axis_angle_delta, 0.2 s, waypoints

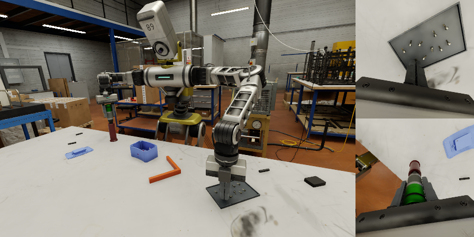R 253 -314 168, 0 0 -100, 87 -48 0, 35. L 486 416 24, 0 0 -100, -9 100 0, 2. Base. Camera 934 491 406, -86 -44 -28, -44 90 -5

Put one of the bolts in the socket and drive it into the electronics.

right position: 0.1 0.0 3.0; rotation: -0.15 0.21 0.97 0.4; gripper: 2.5
left position: -0.5 -1.2 2.0; rotation: 0.26 -0.97 -0.03 0.4; gripper: 0.0
base: -0.1 0.0 0.0
